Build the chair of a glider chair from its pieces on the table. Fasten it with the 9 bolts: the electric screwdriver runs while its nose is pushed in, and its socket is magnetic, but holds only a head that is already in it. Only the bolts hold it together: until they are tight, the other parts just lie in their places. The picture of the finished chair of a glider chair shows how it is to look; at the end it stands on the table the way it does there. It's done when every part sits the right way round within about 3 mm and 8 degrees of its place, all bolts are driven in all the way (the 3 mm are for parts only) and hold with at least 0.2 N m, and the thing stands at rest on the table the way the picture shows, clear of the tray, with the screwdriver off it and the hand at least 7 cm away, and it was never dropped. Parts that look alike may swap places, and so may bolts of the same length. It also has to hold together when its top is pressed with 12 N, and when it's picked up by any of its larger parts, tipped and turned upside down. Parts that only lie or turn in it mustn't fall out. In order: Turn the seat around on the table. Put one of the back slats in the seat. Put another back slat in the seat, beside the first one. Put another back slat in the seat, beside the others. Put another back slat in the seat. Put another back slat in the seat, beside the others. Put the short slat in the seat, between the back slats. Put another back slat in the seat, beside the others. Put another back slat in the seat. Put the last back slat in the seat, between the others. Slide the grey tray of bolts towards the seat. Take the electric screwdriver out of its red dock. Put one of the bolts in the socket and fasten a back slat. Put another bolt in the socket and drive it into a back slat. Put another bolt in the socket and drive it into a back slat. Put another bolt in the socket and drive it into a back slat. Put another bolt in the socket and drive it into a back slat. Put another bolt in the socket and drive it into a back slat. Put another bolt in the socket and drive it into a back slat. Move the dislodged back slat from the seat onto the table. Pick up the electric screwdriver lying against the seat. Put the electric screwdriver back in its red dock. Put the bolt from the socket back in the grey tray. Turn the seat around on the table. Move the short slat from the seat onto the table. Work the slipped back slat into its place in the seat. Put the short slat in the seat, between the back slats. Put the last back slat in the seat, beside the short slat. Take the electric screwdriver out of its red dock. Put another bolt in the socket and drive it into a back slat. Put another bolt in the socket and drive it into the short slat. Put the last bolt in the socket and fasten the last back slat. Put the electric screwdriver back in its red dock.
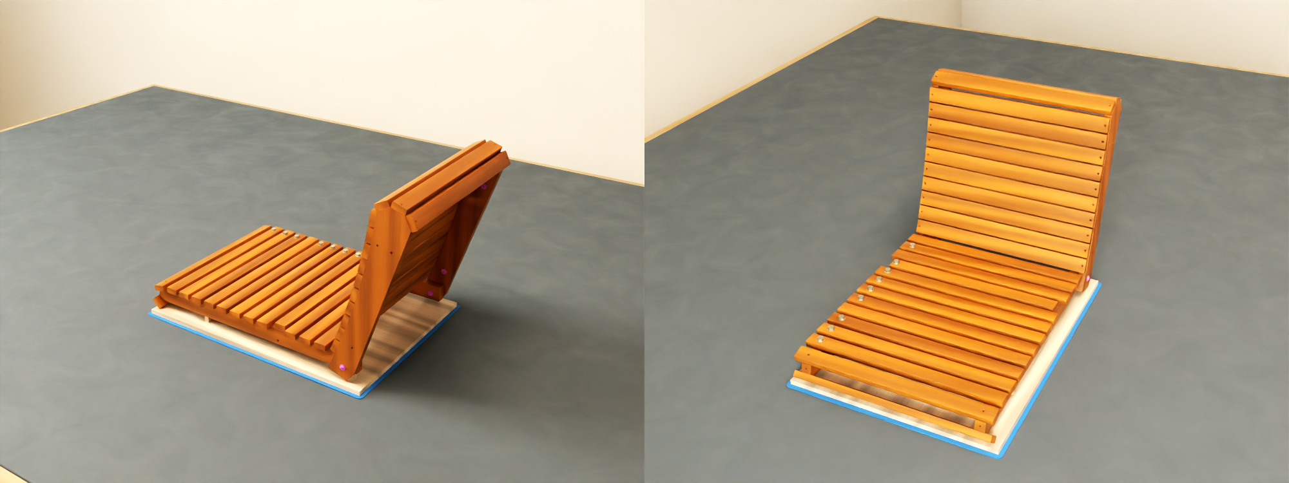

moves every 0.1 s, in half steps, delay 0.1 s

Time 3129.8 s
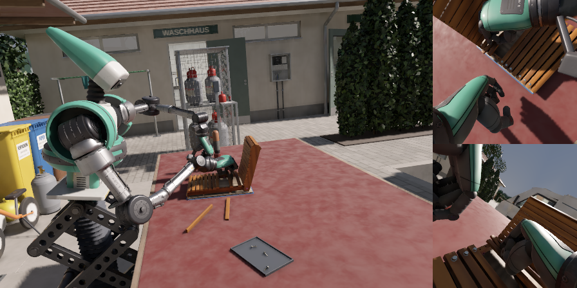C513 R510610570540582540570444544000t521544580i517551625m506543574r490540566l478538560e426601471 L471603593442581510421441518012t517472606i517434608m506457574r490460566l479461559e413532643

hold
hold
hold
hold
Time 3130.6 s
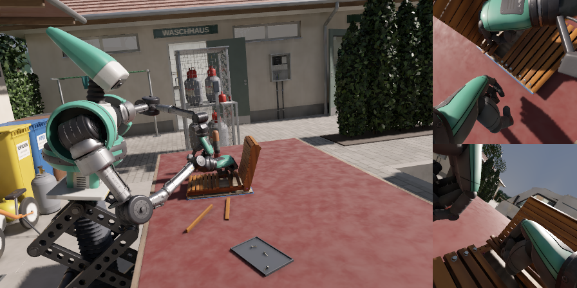C513 R510610570540582540570444544000t521544580i517551625m506543574r490540566l478538560e426601471 L471603593442581510421441518012t517472606i517434608m506457574r490460566l479461559e413532643

R500504500
R500506500
R502506501
R502508501i499503500
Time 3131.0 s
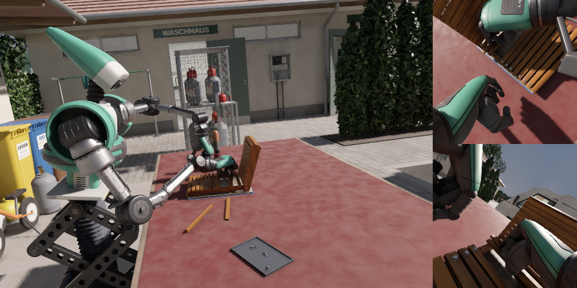C513 R510610570541582541570444544000t521544580i517551625m506543574r490540566l478538560e426601471 L471603593442581510421441518012t517472606i517434608m506457574r490460566l479461559e413532643

R502506504
R501506506
R501506506
R500506507
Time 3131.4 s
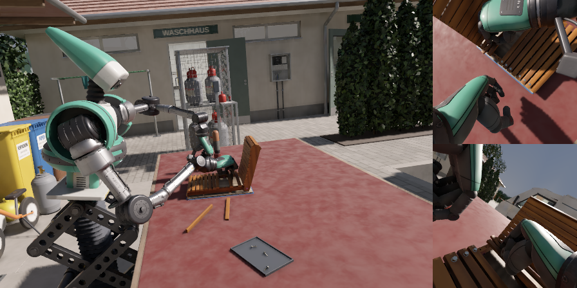C513 R511610570541582541570443544000t521544580i517550625m506543574r490540566l478538560e426601471 L471603593442581510421441518012t517472606i517434608m506457574r490460566l479461559e413532643

R501506510
R501506510
R502506508i499505501
R500506507
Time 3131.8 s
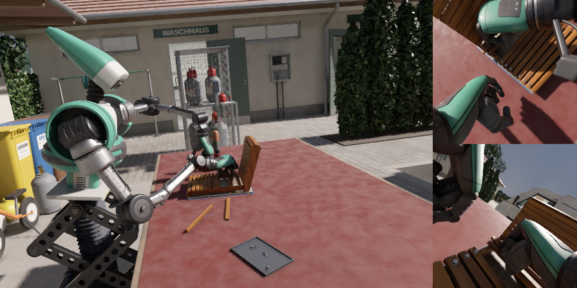C513 R511610571541582541570443544000t521544580i517549625m506543574r490540566l478538560e427601472 L471603593442581510421441518012t517472606i517434608m506457574r490460566l479461559e413532643

R499506509
R499506509
R502506508
R502506508
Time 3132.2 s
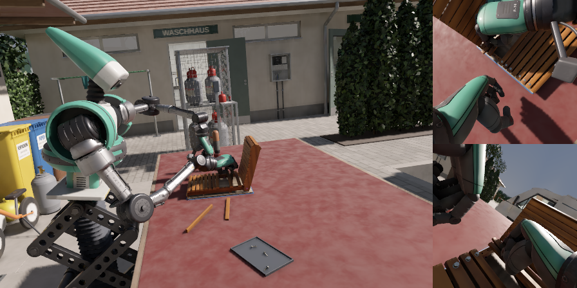C513 R511610572541582541570443544000t521544580i517550625m506543574r490540566l478538560e427601473 L471603593442581510421441518012t517472606i517434608m506457574r490460566l479461559e413532643

hold
Ri499507501
Ri499506501
Ri499508501
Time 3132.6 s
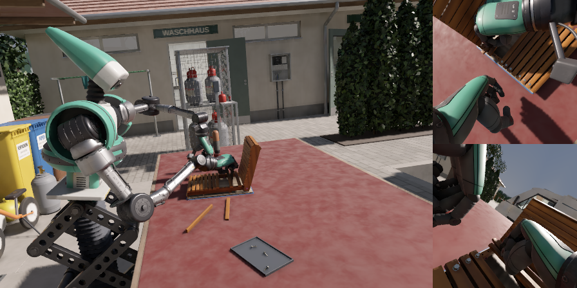C513 R511610573541582541570443544000t521544580i517549625m506543574r490540566l478538560e427601474 L471602593442581510421441518012t517472606i517434608m506457574r490460566l479461559e413532643

hold
hold
hold
Ri499506501
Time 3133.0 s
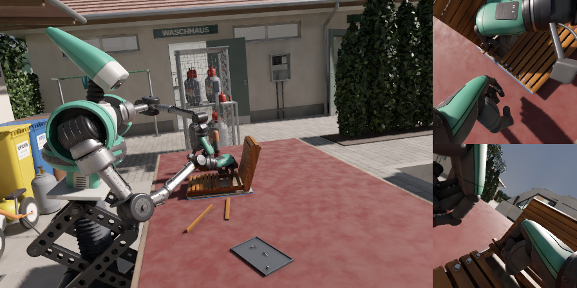C513 R511610573541582541570443544000t521544580i517551625m506543574r490540566l478538560e427601474 L471603593442581510421441518012t517472606i517434608m506457574r490460566l479461559e413532643

hold
hold
Ri499505501
hold
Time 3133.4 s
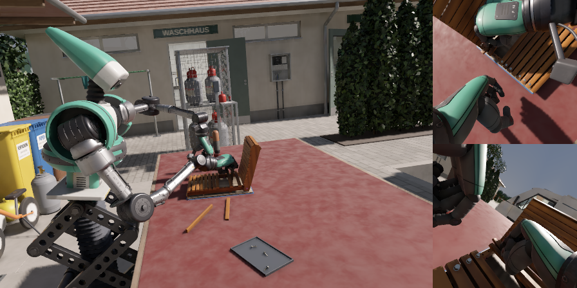C513 R511610573541582541570443544000t521544580i517551625m506543574r490540566l478538560e427601474 L471602593442581510421441518012t517472606i517434608m506457574r490460566l479461559e413532643

hold
hold
hold
Ri499504501
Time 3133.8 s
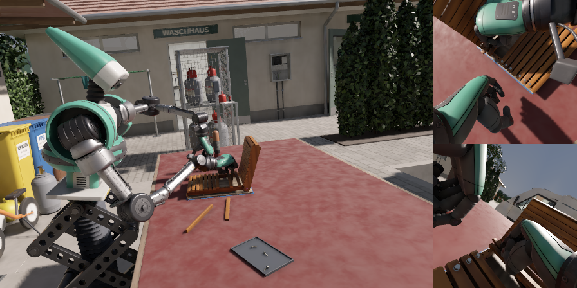C513 R511610573541582541570443544000t521544580i517551625m506543574r490540566l478538560e427601474 L471602593442581510421441518012t517472606i517434608m506457574r490460566l479461559e413532643

hold
Ri499504500
Ri500502500
hold
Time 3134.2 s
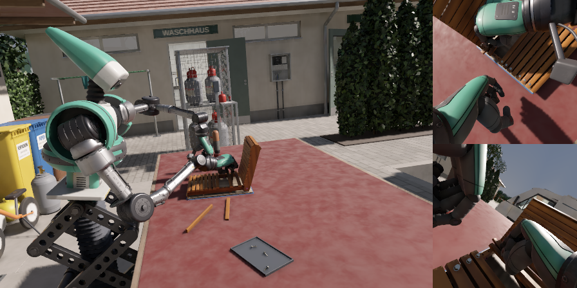C513 R511610573541582541570443544000t521544580i517551626m506543574r490540566l478538560e427601474 L471602593442581510421441518012t517472606i517434608m506457574r490460566l479461559e413532643

hold
hold
hold
hold
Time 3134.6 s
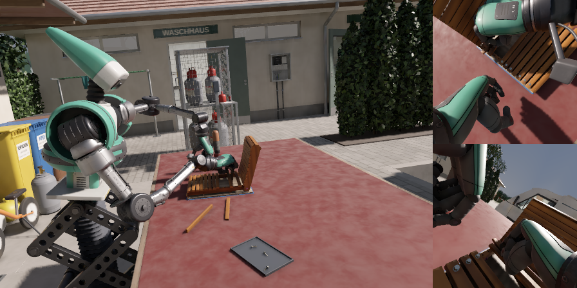C513 R511610573541582541570443544000t521544580i517550625m506543574r490540566l478538560e427601474 L471603593442581510421441518012t517472606i517434608m506457574r490460566l479461559e413532643

hold
hold
Ri499503500
hold
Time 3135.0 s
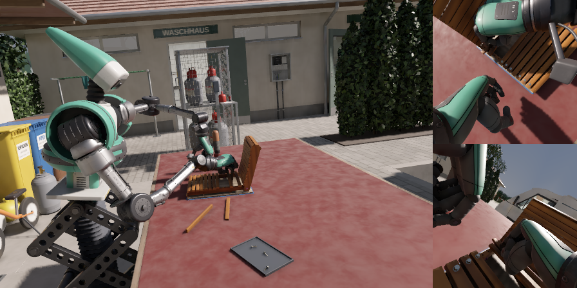C513 R511610573541582541570443544000t521544580i517550625m506543574r490540566l478538560e427601474 L471603593442581510421441518012t517472606i517434608m506457574r490460566l479461559e413532643

hold
hold
hold
hold
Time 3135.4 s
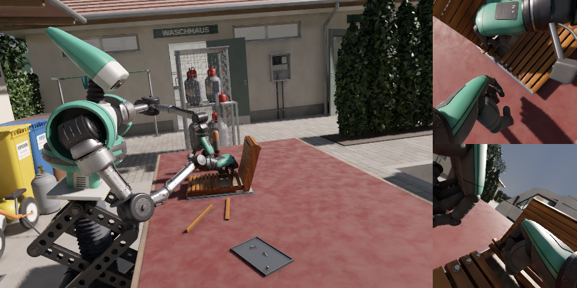C513 R511610573541582541570443544000t521544580i517550625m506543574r490540566l478538560e427601474 L471603593442581510421441518012t517472606i517434608m506457574r490460566l479461559e413532643

hold
hold
hold
hold
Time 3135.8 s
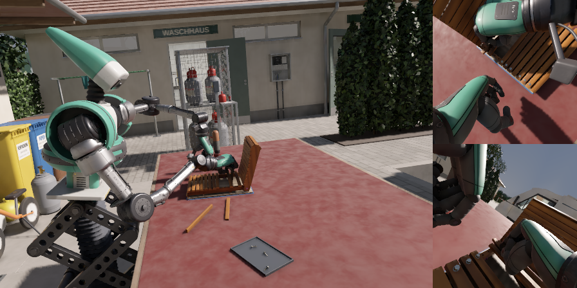C513 R511610573541582541570443544000t521544580i517550625m506543574r490540566l478538560e427601474 L471603593442581510421441518012t517472606i517434608m506457574r490460566l479461559e413532643

hold
hold
hold
hold
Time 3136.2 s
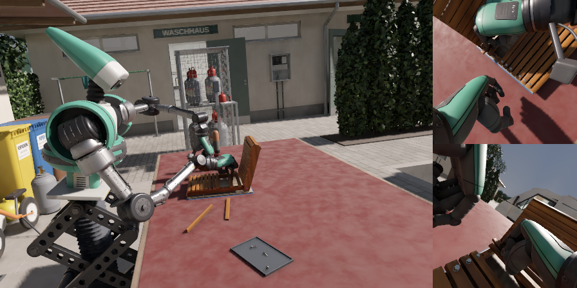C513 R511610573541582541570443544000t521544580i517550625m506543574r490540566l478538560e427601474 L471603593442581510421441518012t517472606i517434608m506457574r490460566l479461559e413532643

hold
hold
hold
hold
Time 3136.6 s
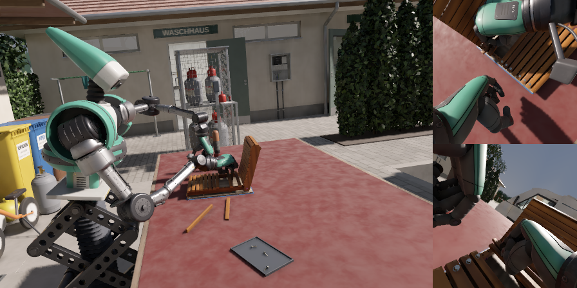C513 R511610573541582541570443544000t521544580i517550625m506543574r490540566l478538560e427601474 L471603593442581510421441518012t517472606i517434608m506457574r490460566l479461559e413532643

hold
hold
hold
hold
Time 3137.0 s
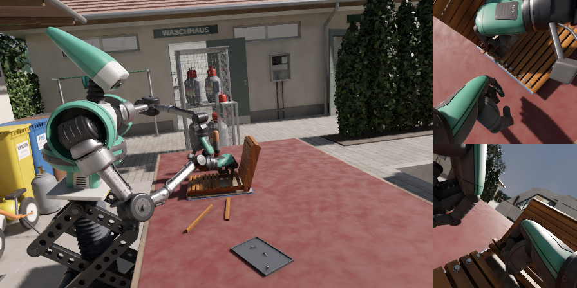C513 R511610573541582541570443544000t521544580i517550625m506543574r490540566l478538560e427601474 L471603593442581510421441518012t517472606i517434608m506457574r490460566l479461559e413532643

hold
hold
hold
hold
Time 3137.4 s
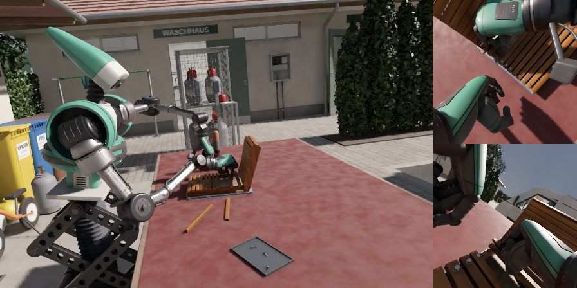C513 R511610573541582541570443544000t521544580i517550625m506543574r490540566l478538560e427601474 L471603593442581510421441518012t517472606i517434608m506457574r490460566l479461559e413532643

hold
hold
hold
hold
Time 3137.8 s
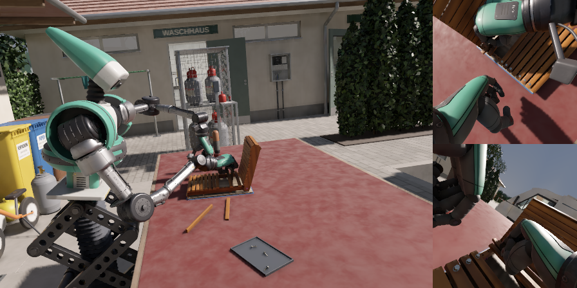C513 R511610573541582541570443544000t521544580i517550625m506543574r490540566l478538560e427601474 L471603593442581510421441518012t517472606i517434608m506457574r490460566l479461559e413532643

hold
hold
hold
hold
